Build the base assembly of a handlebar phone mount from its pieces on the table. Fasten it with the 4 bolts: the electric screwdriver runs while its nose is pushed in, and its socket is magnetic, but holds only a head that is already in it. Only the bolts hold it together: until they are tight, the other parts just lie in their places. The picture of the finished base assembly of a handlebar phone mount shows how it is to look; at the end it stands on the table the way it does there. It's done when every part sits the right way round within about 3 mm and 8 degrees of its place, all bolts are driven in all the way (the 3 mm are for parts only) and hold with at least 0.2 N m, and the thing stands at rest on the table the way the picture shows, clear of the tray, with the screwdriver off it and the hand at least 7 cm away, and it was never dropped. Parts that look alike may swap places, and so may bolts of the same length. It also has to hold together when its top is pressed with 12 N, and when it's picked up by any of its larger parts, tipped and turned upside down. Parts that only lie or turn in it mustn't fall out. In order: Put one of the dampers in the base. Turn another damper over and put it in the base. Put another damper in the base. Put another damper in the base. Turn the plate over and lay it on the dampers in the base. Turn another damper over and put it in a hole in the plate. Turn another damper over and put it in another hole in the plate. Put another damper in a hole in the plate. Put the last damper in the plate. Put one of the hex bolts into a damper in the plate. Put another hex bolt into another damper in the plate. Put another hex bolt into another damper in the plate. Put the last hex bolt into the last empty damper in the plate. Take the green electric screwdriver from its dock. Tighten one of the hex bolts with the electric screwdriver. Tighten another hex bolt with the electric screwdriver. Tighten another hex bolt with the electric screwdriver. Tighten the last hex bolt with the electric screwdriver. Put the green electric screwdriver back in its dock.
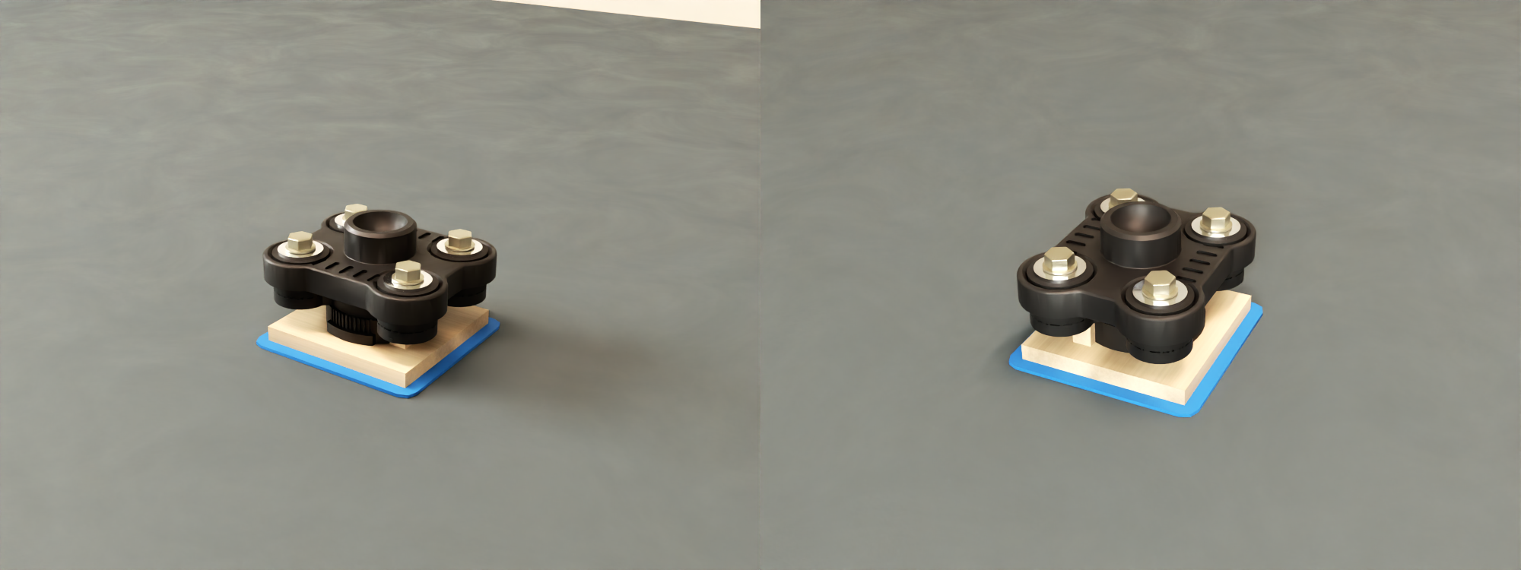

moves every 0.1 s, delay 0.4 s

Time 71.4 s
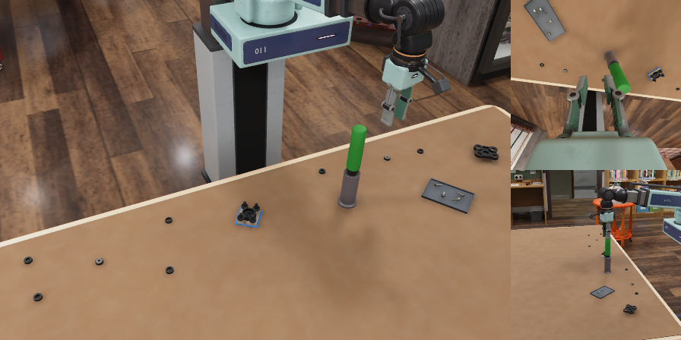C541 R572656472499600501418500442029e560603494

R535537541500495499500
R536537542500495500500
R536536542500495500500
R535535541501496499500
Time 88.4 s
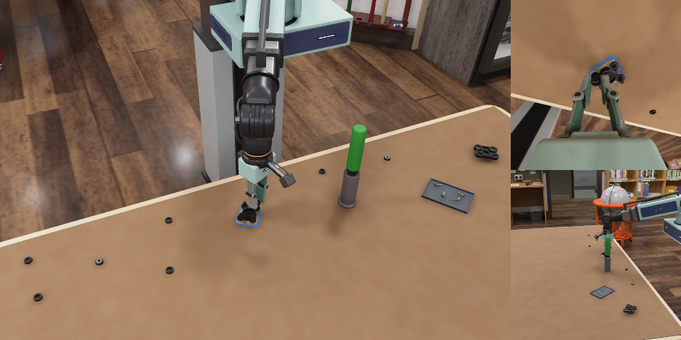C541 R497707460500600502432501427017e500646485

R500505500
hold
hold
R499501500
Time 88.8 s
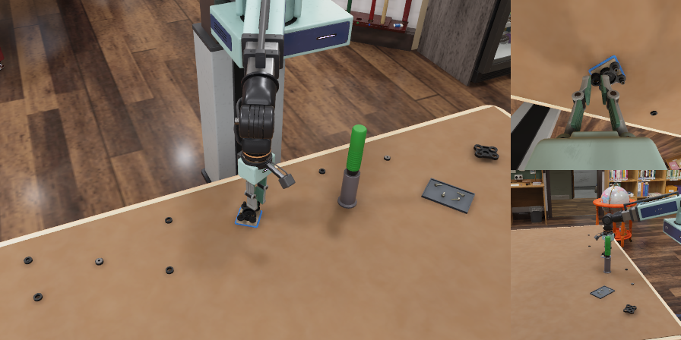C541 R497709460500600501432500427017e499647486

hold
hold
hold
hold
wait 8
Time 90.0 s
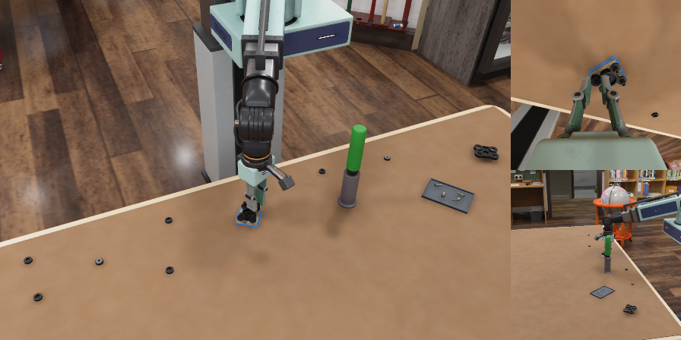C541 R497710460500600501432500427017e499648486

hold
hold
hold
R500501500500500500514
R500501500500500500507
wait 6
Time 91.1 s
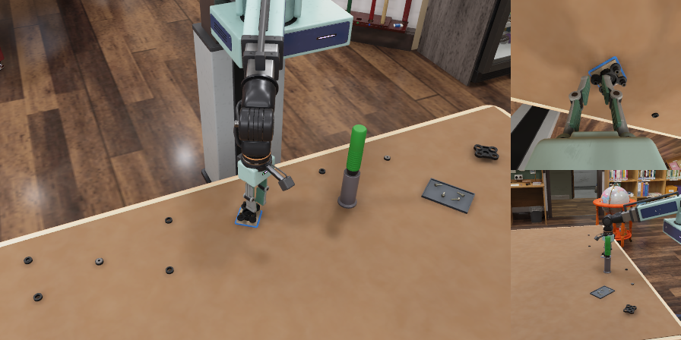C541 R497710460500600501432500427024e499648486

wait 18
R500499500
R500497500
R500496500
R501496500
R501497500
hold
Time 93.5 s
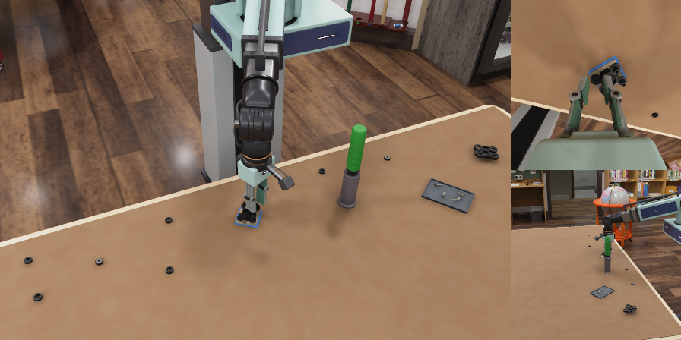C541 R497710460500600501432500427024e499648486

R500499500
R500500500500500500490
hold
hold
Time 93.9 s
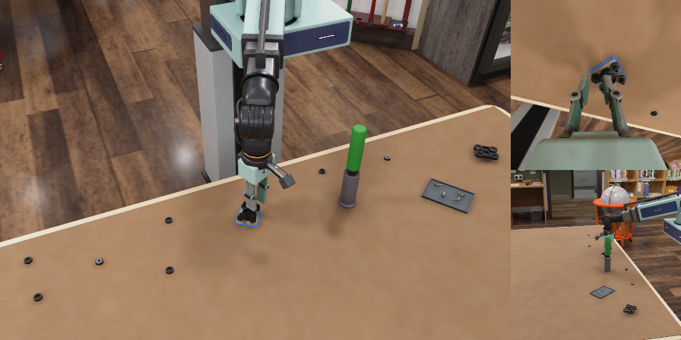C541 R497708460500600501432500427024e499647486

hold
hold
hold
hold
R500502500
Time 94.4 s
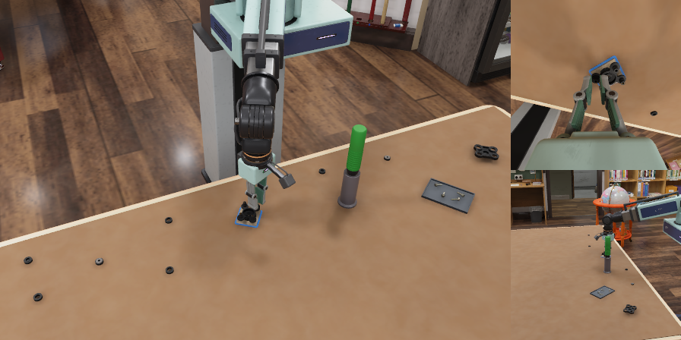C541 R497708460500600501432500427014e499646486

R500504500
R500505500
R500505500
R499504500
hold
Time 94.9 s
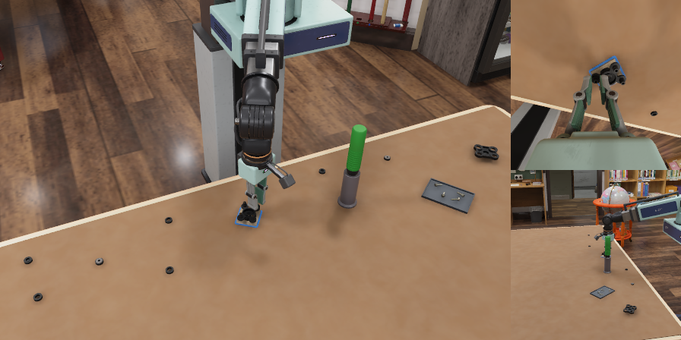C541 R497709460500600501432500427014e499647486

hold
R499500500
hold
R499501501
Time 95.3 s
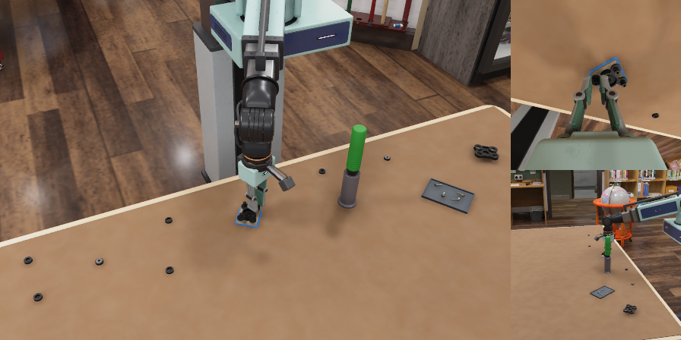C541 R497710460500600501432500427014e499648486

R499501501
hold
R499499500
R499496500
R500494499
R501494499
hold
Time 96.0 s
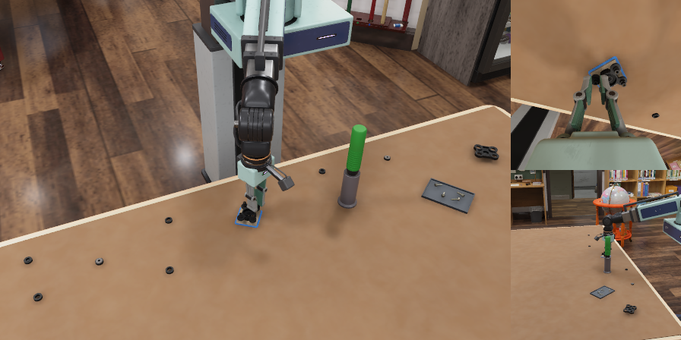C541 R497710460500600501432500427014e499648486

R500498500500500500510
hold
hold
hold
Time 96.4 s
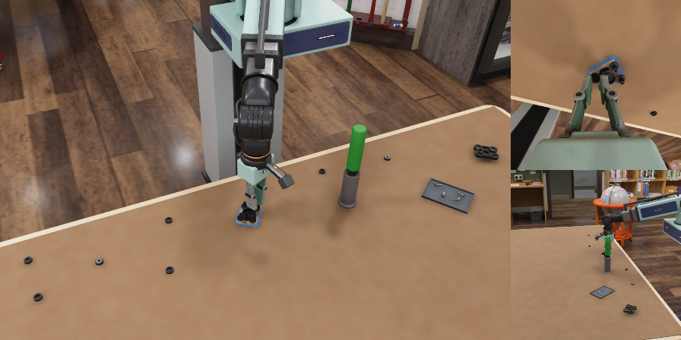C541 R497709460500600501432500427014e499647486

hold
hold
hold
hold
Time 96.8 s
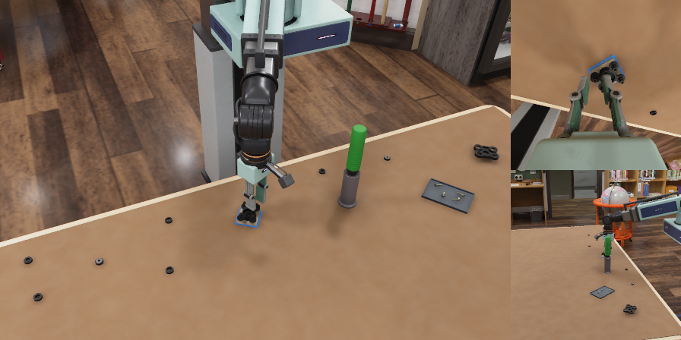C541 R496708460500600501432500427024e499646486

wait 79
R500498500
R500492500
R495488497502500501504
R483487490504499504500
R469490482506498507500
R457495475508497510500
R451499472510496511500
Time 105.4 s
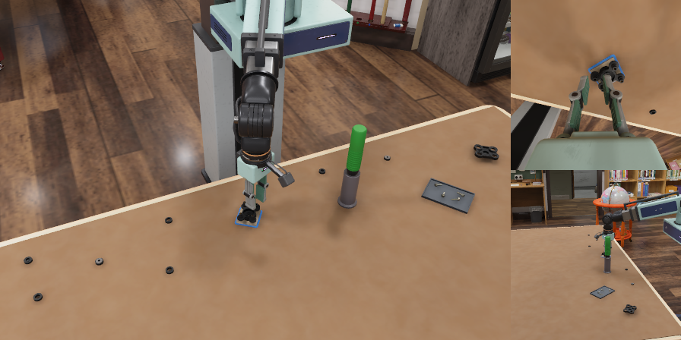C541 R496707460500600501432500427024e499646486

R448501470511496513500
R447502470511496513500
R447503470510496513500
R446504470510496513500
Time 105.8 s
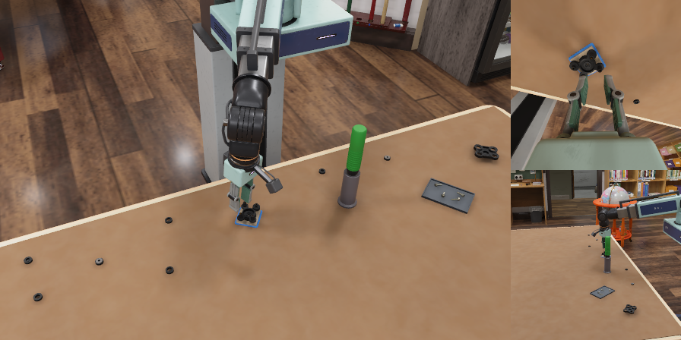C541 R486704454491599508433500425028e495643478

R446503469510496514500
R446503469510496514500
R446502470510496514500
R446503471509496514500
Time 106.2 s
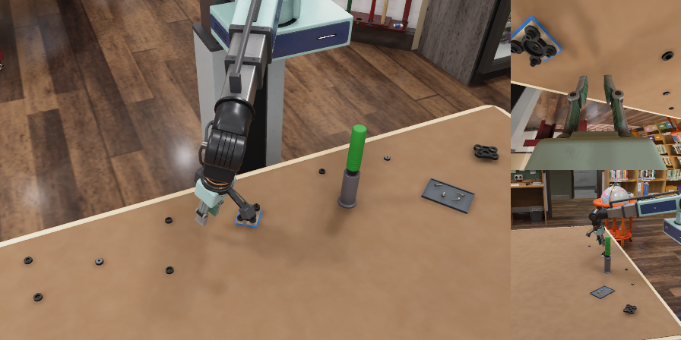C541 R467704443476595520437501422028e486646460

R447503471509496514500
R447504471509496514500
R448504470509496514500
R448504470509496515500
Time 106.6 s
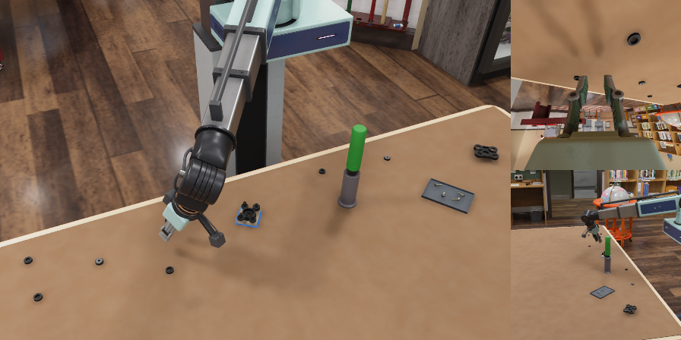C541 R448706432460587530441501419028e477651444

R448504471508496515500
R448504471508496515500
R448504471508496514500
R447504470508496514500
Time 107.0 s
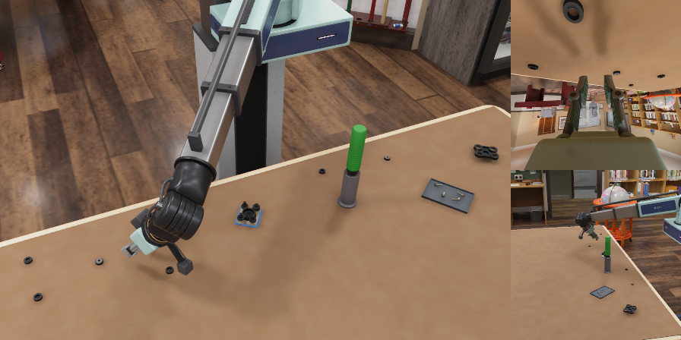C541 R430707421445575537445500417028e468658429

R446505470508496514500
R447505471508496515500
R449505473507496514500
R456503476506496512500
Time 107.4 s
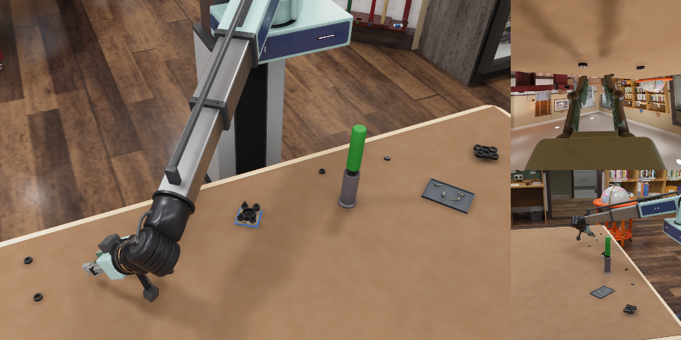C541 R412709411432560541448500414028e458667416

R469502482504497509500
R481501489503498506500
hold
hold
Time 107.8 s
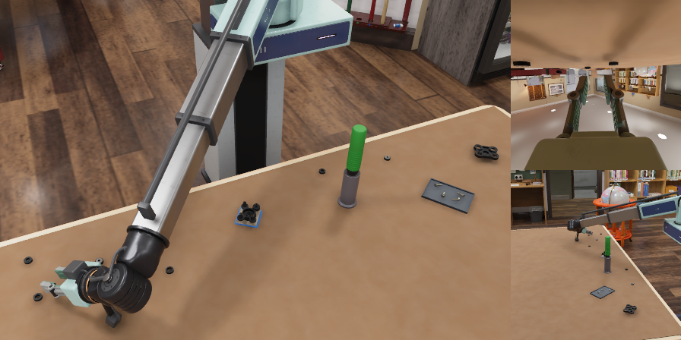C541 R394711401421544543452499412028e447677404

hold
R500500500
hold
hold
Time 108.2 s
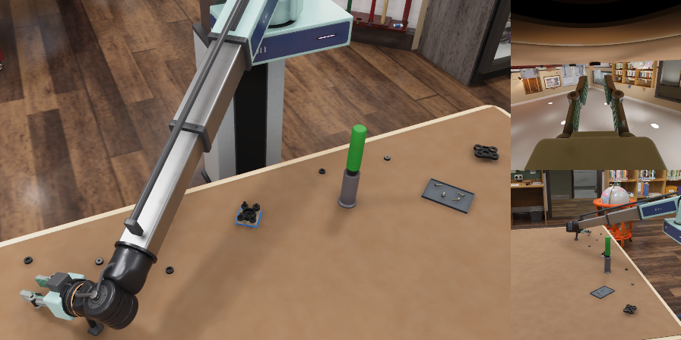C541 R387711397417537542454499411028e441682399

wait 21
R500502500
R500505500
R500509500
R499512499
R499512499
R499511499
R500507500
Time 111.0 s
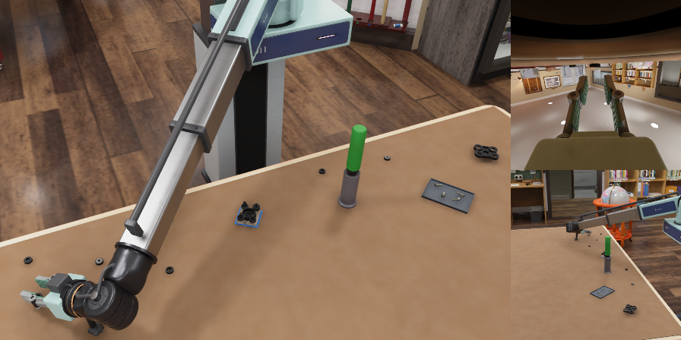C541 R387712397417537542454499411028e441683399

R500504501
hold
R500501501500500500484
hold
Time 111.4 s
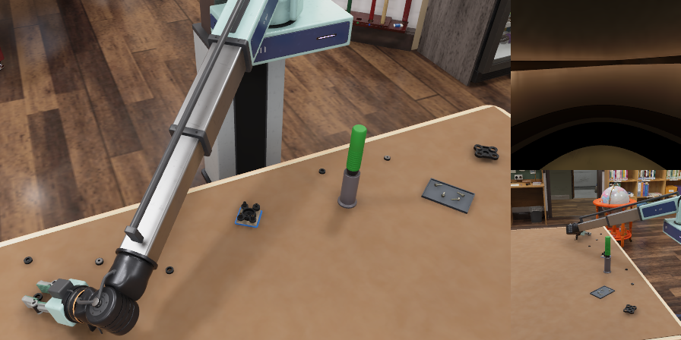C541 R387716397417537542454499411028e441687398

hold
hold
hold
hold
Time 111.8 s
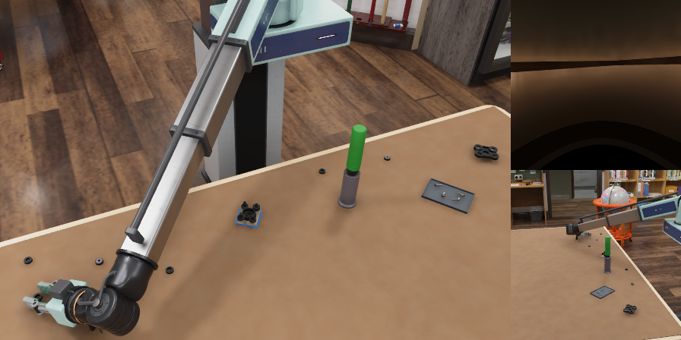C541 R387717397417537542454499411027e441687398

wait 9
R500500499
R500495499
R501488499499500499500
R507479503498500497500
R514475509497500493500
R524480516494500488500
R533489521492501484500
